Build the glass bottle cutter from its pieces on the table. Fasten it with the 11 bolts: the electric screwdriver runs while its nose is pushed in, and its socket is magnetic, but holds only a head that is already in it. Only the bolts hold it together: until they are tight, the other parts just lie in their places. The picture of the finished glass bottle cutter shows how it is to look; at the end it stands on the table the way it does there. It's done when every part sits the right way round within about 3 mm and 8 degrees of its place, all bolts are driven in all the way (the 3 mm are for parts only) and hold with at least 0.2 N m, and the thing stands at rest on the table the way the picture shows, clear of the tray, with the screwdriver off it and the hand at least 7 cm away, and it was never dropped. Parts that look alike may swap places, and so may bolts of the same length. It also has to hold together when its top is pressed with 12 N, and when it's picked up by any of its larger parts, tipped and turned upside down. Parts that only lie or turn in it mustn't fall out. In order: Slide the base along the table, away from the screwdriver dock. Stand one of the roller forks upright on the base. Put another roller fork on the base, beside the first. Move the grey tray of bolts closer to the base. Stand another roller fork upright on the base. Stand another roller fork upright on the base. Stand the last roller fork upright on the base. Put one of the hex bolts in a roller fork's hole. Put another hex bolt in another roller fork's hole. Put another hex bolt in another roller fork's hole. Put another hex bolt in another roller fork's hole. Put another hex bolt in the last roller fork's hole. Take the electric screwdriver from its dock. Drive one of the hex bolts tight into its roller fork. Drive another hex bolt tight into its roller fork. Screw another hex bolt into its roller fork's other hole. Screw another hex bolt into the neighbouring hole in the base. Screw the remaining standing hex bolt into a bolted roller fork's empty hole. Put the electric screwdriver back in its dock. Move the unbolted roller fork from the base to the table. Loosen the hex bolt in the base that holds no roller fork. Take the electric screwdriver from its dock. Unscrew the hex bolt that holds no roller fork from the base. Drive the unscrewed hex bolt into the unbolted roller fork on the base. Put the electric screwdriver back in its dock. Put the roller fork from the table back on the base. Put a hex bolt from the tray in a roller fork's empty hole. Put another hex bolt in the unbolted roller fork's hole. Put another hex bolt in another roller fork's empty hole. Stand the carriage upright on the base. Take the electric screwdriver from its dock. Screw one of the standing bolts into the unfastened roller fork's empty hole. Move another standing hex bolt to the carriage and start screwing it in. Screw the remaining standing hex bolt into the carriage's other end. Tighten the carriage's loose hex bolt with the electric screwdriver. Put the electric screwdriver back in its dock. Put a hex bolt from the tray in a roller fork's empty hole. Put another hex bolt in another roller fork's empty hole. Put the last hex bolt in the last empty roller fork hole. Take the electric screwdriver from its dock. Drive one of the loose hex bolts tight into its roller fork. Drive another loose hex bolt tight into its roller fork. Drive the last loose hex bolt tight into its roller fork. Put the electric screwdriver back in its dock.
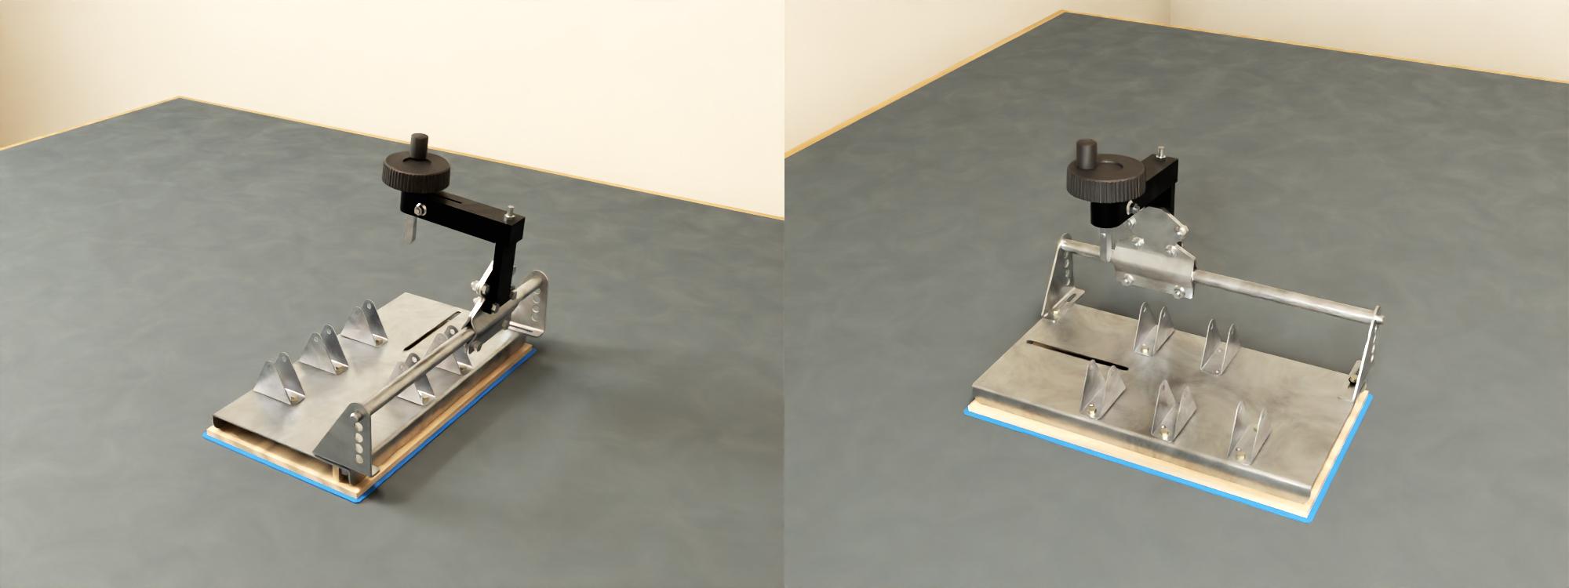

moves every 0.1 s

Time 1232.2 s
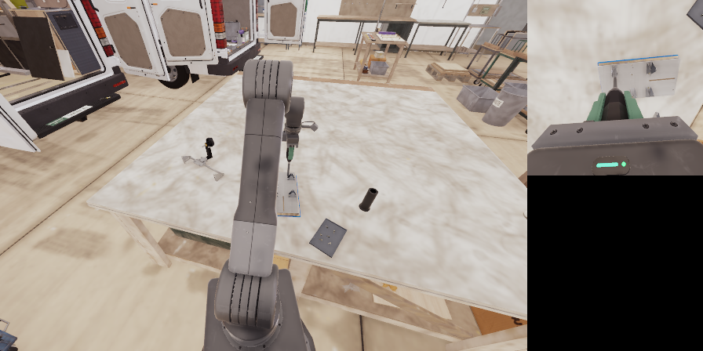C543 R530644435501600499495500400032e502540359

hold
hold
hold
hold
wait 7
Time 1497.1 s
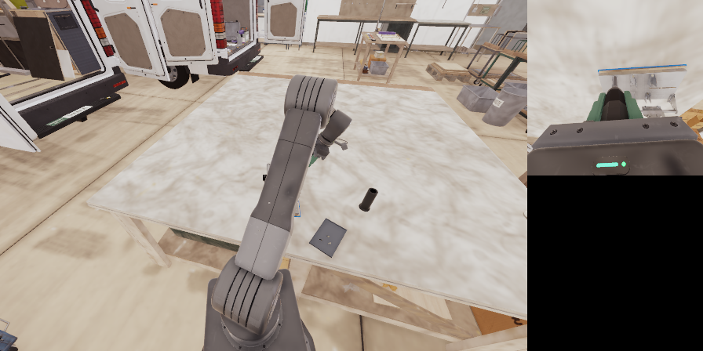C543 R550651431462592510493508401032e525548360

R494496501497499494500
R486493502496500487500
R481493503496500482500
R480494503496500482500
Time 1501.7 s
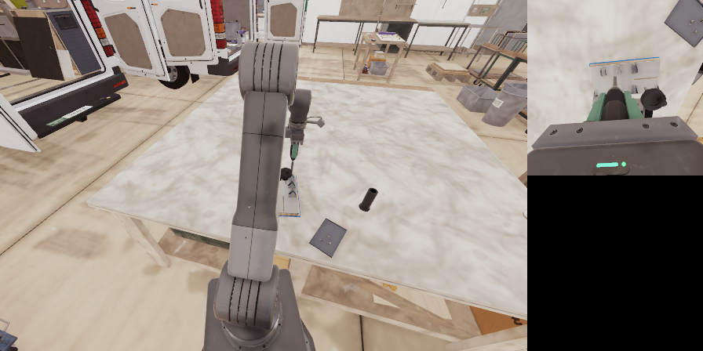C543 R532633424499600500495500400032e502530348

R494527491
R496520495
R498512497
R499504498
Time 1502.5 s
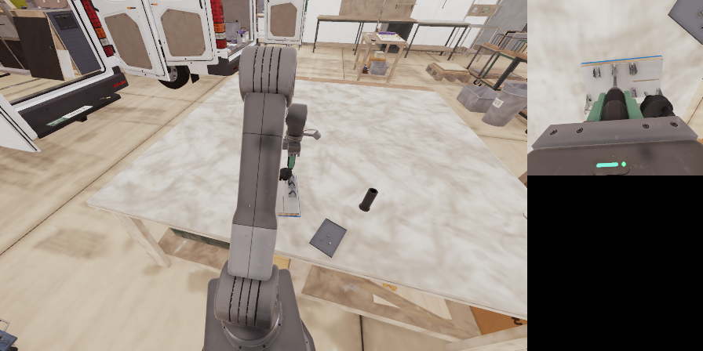C543 R529644420499600500495500400032e502532350

hold
hold
hold
hold
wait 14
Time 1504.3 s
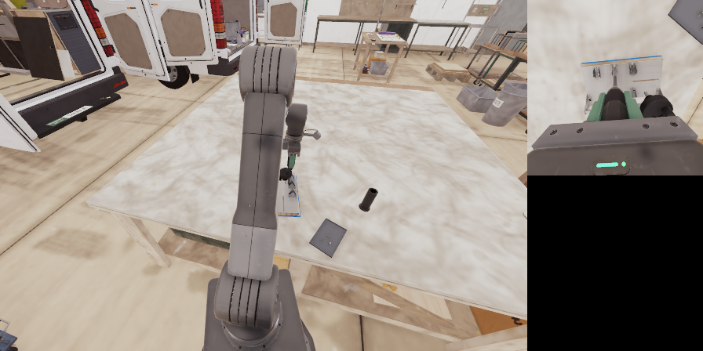C543 R529644420499600500495500400032e502532350

hold
hold
hold
hold
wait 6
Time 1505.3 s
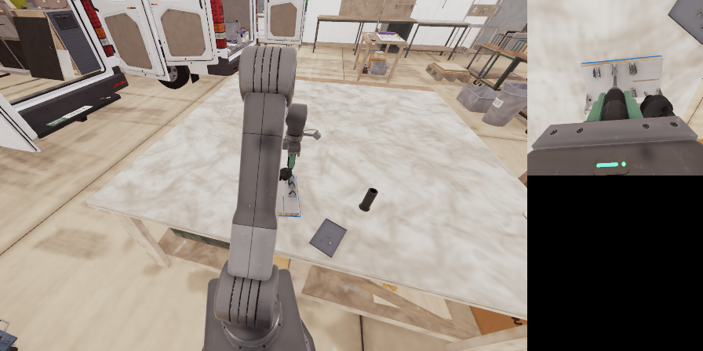C543 R529644420499600500495500400032e502532350

hold
hold
hold
hold
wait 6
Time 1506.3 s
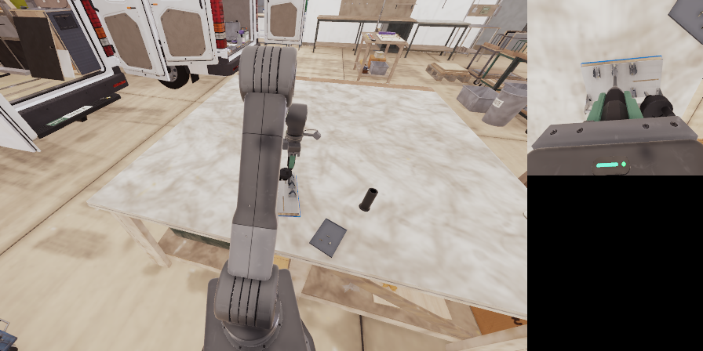C543 R529644420499600500495500400032e502532350

hold
hold
hold
hold
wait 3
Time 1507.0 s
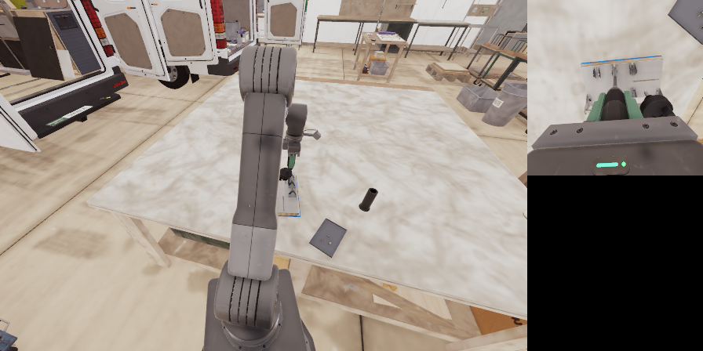C543 R529644420499600500495500400032e502532350

hold
hold
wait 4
R500501498
R500503498
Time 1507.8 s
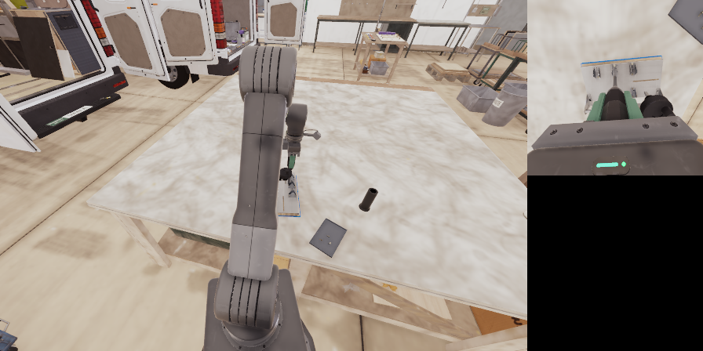C543 R529644420499600500495500400032e502532350

R501505499
R501504500
R500503499
R499501499
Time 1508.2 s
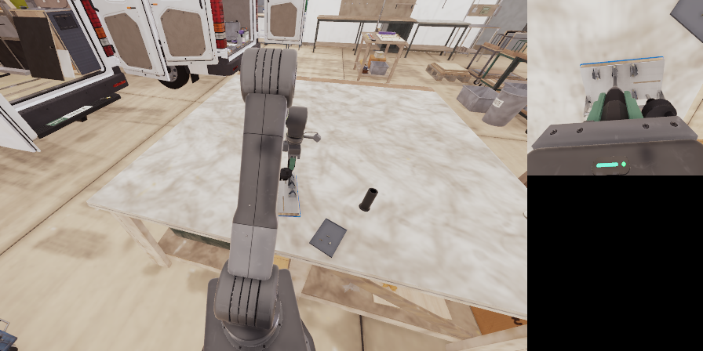C543 R530647420499600500495500400032e502533351

R498500499
R497500499
hold
R498500497
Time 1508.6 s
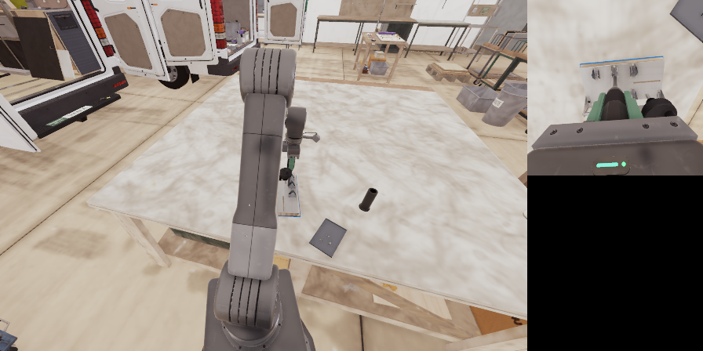C543 R529647420500600500495500400032e502533351

R501499498
R502498498
R502498500
R501498501
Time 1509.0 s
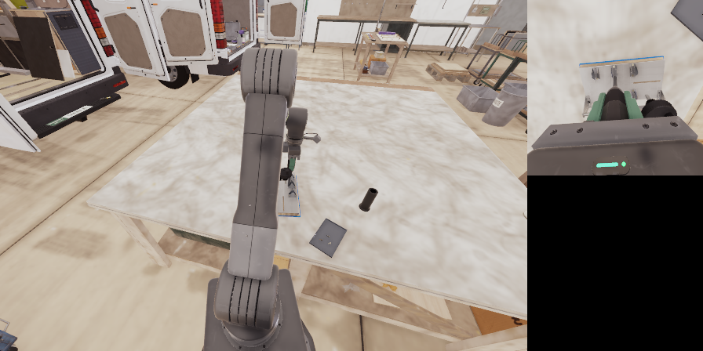C543 R530648420499600500495500400032e502533351

R499498501
R498499501
R497499499
R497499498
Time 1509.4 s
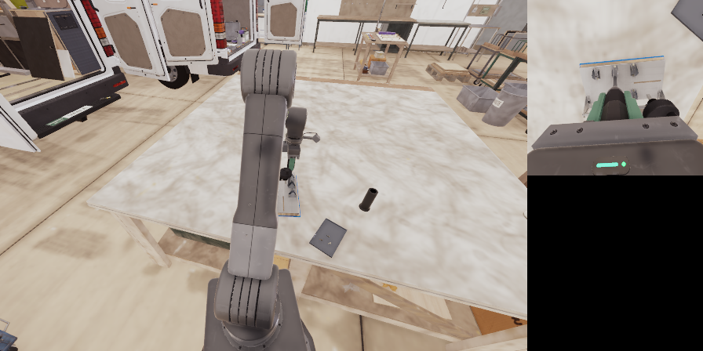C543 R530648421499600499495499400032e502534352

R499499498
R500499498
hold
R500498499
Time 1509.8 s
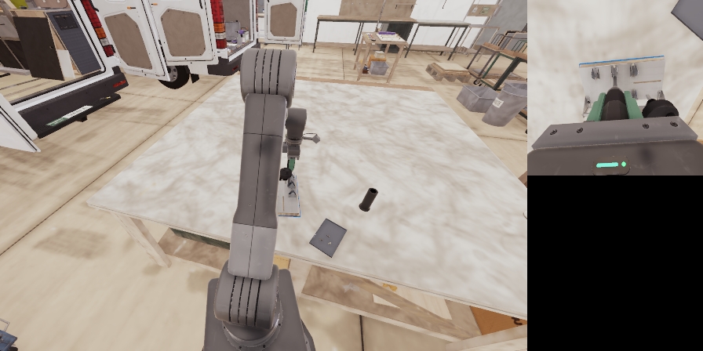C543 R529648420499600500495500400032e502533352

hold
hold
hold
hold
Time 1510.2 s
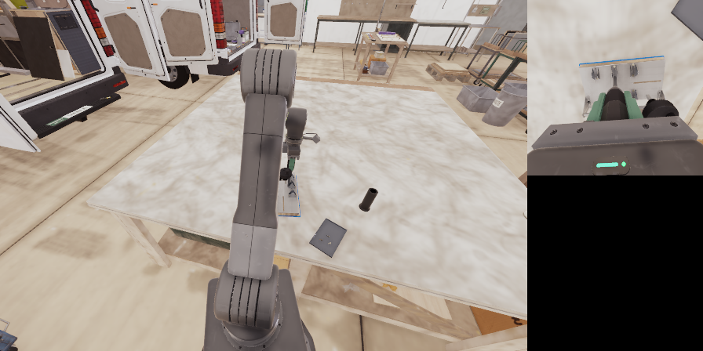C543 R529648420499600500495500400032e502533352

hold
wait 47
R500499499
R500500499
R500500498
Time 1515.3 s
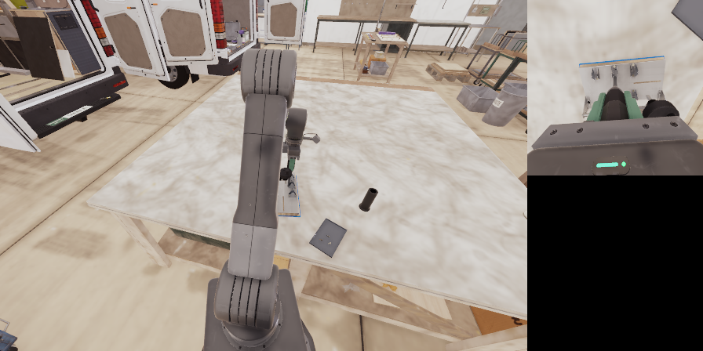C543 R530648420499600500495500400032e502534352

R499499497
R500499497
R501499498
R502499499
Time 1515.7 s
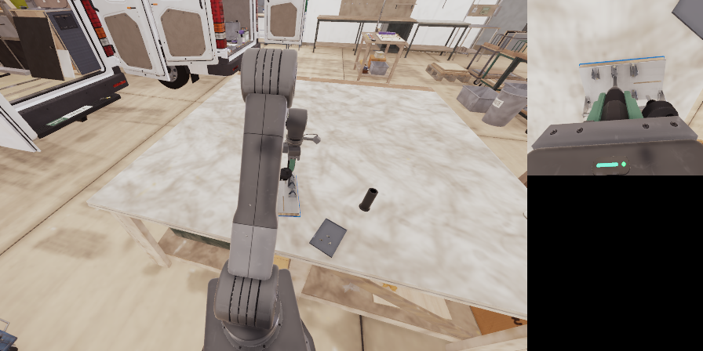C543 R530648420499600501495501400032e502533351

R501499500
R499499501
R498499501
R498499500
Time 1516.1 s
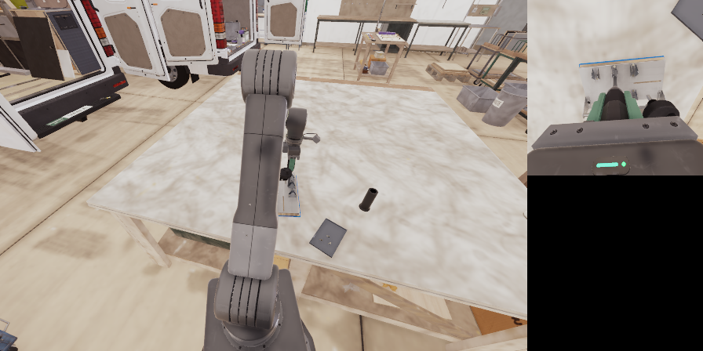C543 R530648421499600499495499400032e502534352

R498499498
R499500498
R500501498
R500503499
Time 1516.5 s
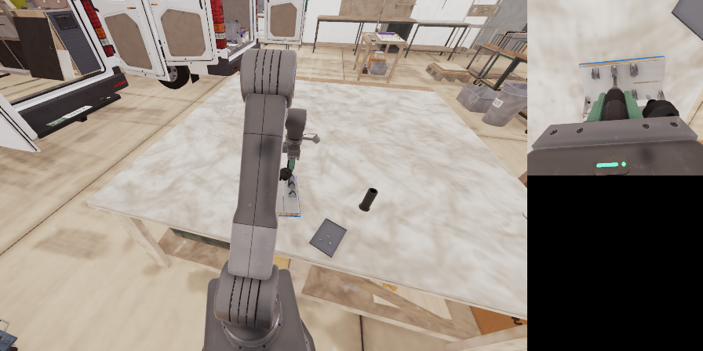C543 R530648420499600500495500400032e502534352

R500504499
hold
hold
R499502499
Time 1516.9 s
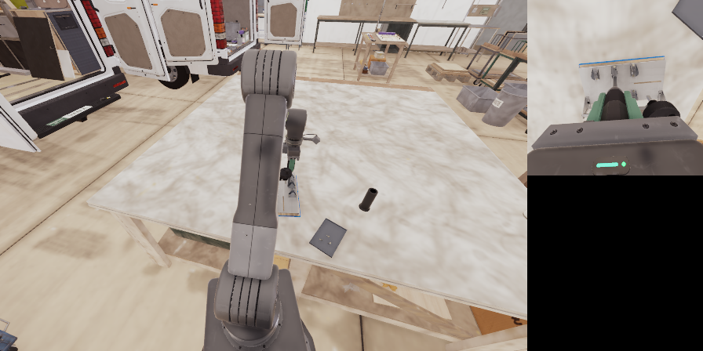C543 R530649421499600500495500400032e502534353

R499502500
hold
hold
hold
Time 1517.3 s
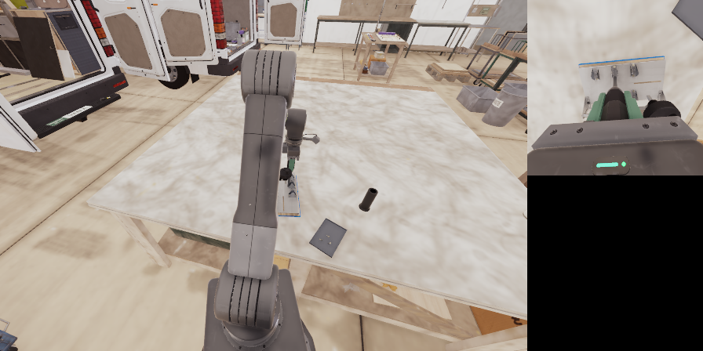C543 R529649421500600499495499400032e502534353

hold
R500500499
R500498499
R499498499
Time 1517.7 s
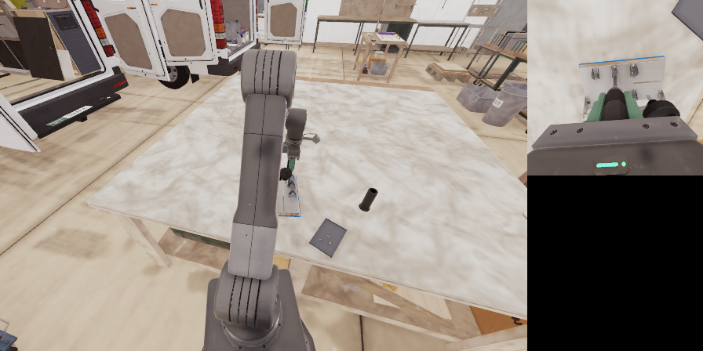C543 R530649421499600500495499400032e502534352

R499499499
hold
hold
hold
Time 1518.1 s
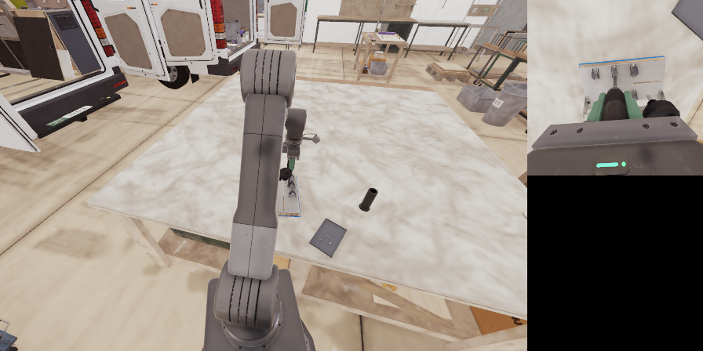C543 R529649421500600500495500400032e502534352

hold
hold
hold
hold
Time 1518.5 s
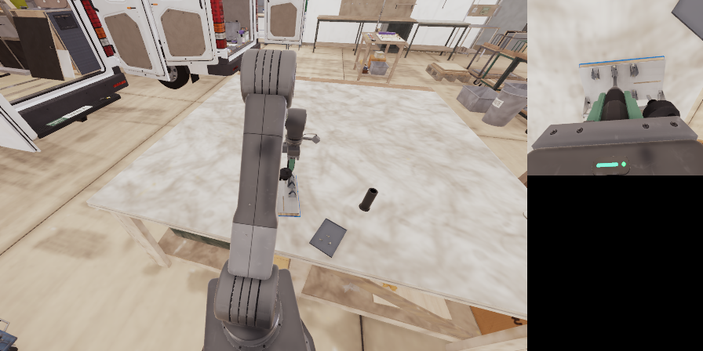C543 R529649420500600500495500400032e502534352

hold
hold
hold
hold
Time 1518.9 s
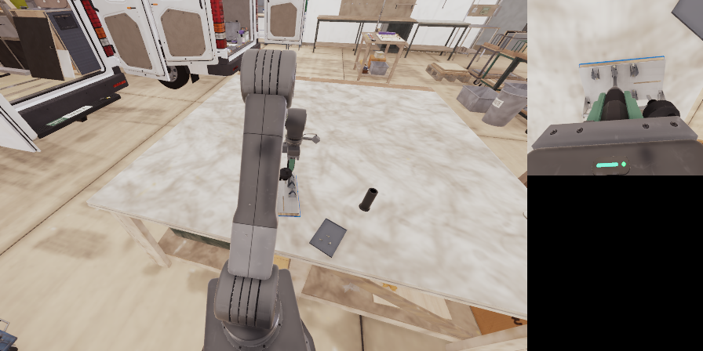C543 R529649421500600500495500400032e502534352

hold
hold
hold
R499500499
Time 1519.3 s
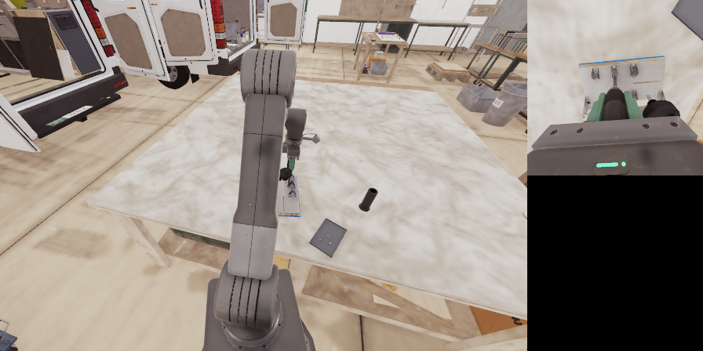C543 R529649421500600500495500400032e502534352

R500501499
R500503499
hold
R499503499
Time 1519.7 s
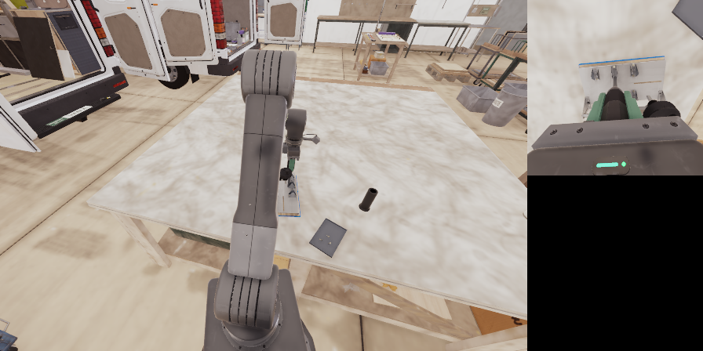C543 R530649421499600500495500400032e502534353

hold
hold
hold
R499503499
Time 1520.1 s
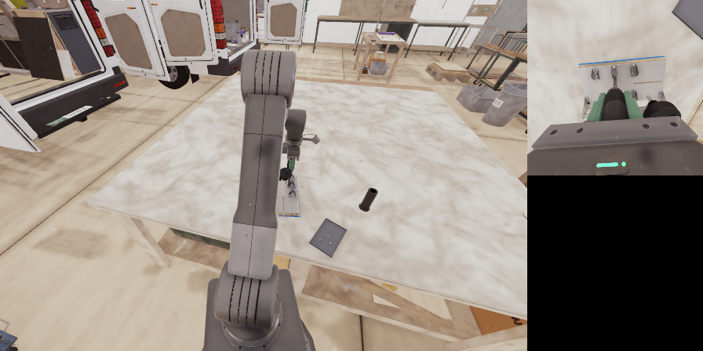C543 R529649421500600500495500400032e502534353

hold
R500503498
hold
hold
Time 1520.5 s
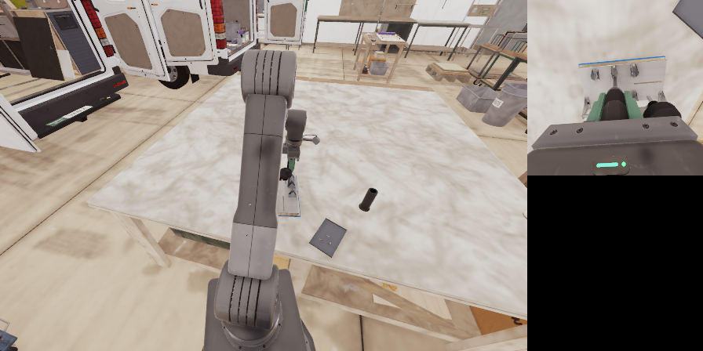C543 R530650421499600500495500400032e502534353

hold
hold
hold
hold
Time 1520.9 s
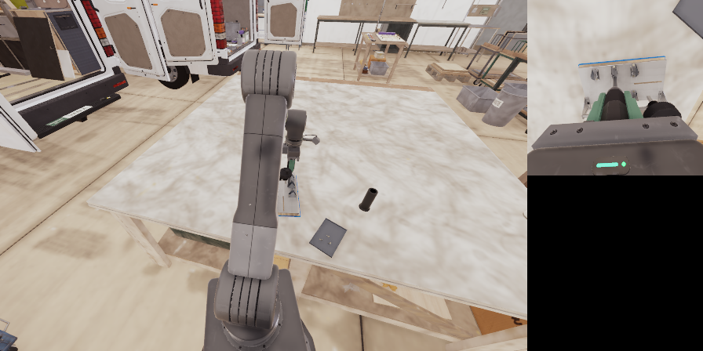C543 R530650421499600500495500400032e502534353

R500503499
hold
hold
hold
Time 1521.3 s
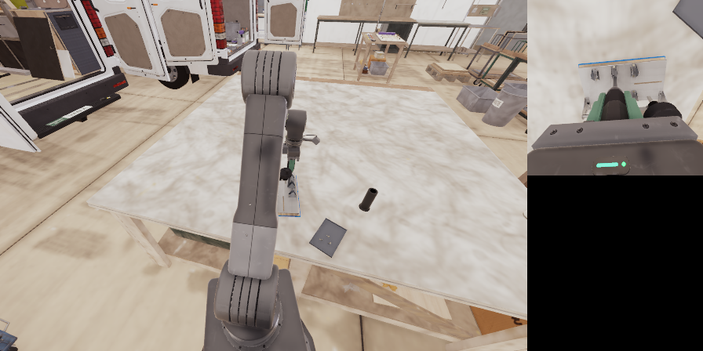C543 R530650421499600500495500400032e502534353

R499503499
hold
hold
hold
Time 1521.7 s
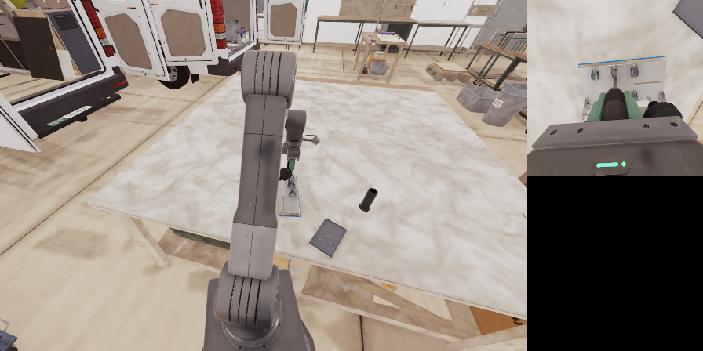C543 R529650421500600500495500400032e502534353

hold
hold
R500502499
R500499499
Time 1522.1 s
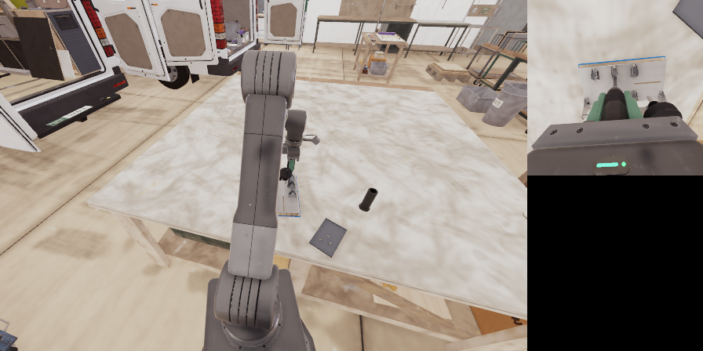C543 R530650421499600500495500400032e502534353

R500498499
hold
hold
hold
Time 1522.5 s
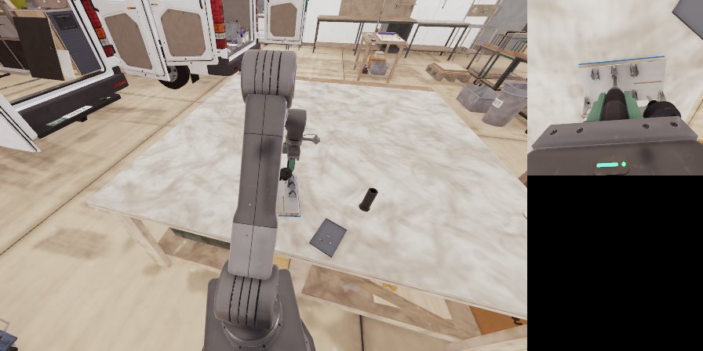C543 R530649421499600500495500400032e502534353

hold
hold
hold
hold
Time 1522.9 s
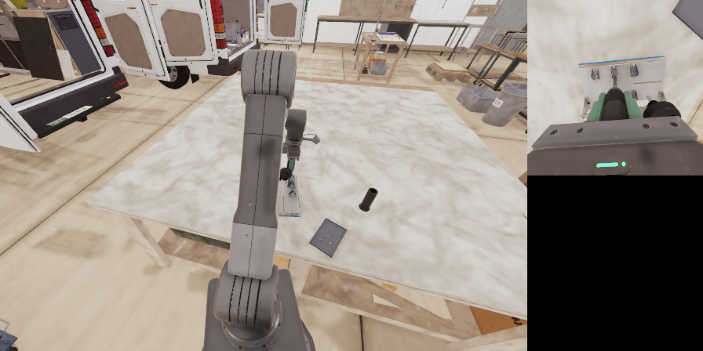C543 R530649421499600500495500400032e502534353

hold
hold
hold
hold
hold
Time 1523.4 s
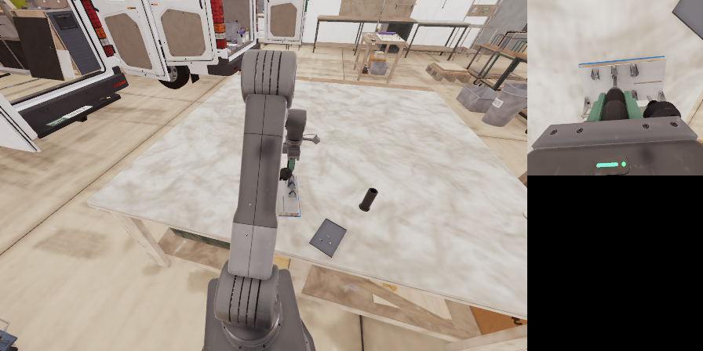C543 R530649421499600500495500400032e502534353

hold
hold
hold
hold
